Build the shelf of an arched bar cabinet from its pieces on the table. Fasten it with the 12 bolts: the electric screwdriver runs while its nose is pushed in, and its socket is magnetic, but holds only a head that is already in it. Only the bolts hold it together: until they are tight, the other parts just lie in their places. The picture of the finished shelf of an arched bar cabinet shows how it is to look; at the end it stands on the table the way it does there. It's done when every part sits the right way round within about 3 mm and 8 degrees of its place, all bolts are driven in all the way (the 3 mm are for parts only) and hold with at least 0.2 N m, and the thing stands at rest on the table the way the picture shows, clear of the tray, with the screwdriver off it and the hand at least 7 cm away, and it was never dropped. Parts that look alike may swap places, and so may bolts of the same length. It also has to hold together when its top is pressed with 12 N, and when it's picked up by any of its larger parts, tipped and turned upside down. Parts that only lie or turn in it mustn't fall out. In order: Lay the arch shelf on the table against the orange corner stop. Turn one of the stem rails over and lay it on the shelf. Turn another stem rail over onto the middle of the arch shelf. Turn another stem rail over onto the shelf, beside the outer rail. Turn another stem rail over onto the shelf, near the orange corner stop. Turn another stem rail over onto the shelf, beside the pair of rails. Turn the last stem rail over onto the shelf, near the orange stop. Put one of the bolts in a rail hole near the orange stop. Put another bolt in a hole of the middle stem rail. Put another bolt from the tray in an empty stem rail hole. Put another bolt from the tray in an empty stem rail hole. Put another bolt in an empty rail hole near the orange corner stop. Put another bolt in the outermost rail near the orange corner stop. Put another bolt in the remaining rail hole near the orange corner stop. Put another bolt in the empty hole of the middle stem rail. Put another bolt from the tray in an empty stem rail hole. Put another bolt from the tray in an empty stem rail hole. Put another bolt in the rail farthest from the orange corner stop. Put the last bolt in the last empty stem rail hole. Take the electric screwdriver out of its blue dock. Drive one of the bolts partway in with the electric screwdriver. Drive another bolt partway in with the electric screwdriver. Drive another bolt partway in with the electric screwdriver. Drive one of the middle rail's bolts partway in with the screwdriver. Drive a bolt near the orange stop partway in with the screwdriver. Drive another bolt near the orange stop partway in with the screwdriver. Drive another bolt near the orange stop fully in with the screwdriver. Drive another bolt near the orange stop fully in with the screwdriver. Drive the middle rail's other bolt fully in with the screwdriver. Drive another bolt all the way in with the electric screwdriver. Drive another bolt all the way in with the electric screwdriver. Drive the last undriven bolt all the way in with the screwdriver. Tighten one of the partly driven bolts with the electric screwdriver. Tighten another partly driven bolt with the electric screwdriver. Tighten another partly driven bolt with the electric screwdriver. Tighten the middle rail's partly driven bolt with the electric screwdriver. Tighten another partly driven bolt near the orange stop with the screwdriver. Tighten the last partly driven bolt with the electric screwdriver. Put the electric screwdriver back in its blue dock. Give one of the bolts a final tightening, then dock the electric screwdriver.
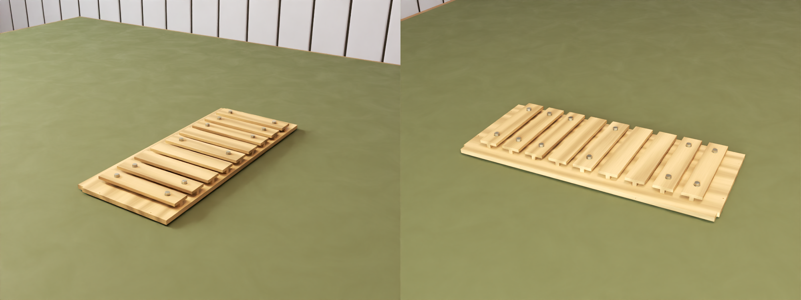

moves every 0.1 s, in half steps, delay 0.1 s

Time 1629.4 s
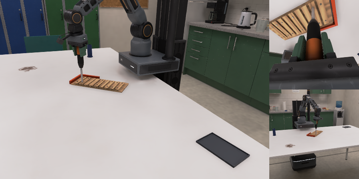C524 R428573521507599513412500548033e479481565

hold
R500506500
hold
R501506502
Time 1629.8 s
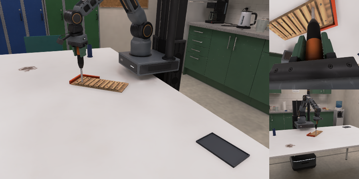C524 R428573521507599513412500548033e479481564

R501508502
hold
hold
R500508500
